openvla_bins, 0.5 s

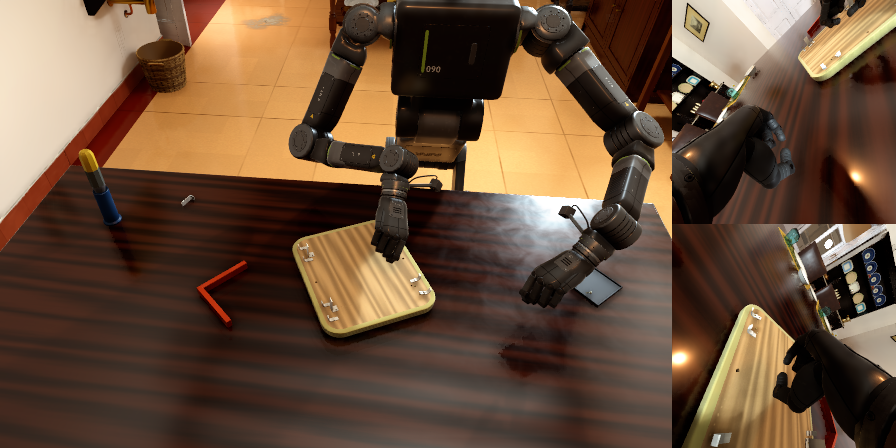R 114 76 1202, -30 82 49, 12 55 -83, 5, tips 18 33 106, 18 62 108, 6 43 74, -10 40 66, -21 39 60. L 425 169 1094, -17 83 54, 90 -10 43, 4, tips 18 -33 106, 19 -61 108, 6 -44 74, -10 -40 66, -22 -40 59. Base. Camera 943, -1 -73 -68

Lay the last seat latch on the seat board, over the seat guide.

63 105 158 117 186 170 13 128 128 128 128 128 128 128 128 128 128 128 128 128 128 128 128 128 128 128 128 128 11 128 128 128 128 128 128 128 128 128 128 128 128 128 128 128 128 128 128
